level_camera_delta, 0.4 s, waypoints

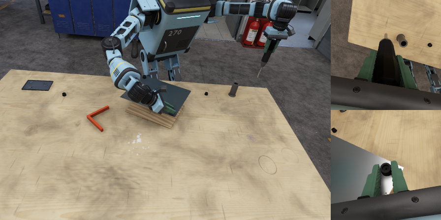R 99 705 821, 78 59 22, 27 0 -96, 20. L 616 495 1130, 0 100 1, -100 0 -10, 33. Base. Camera 837, 6 65 75, 100 -10 0

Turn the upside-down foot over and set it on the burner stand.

R499504500500500500480 L500498500500500500467
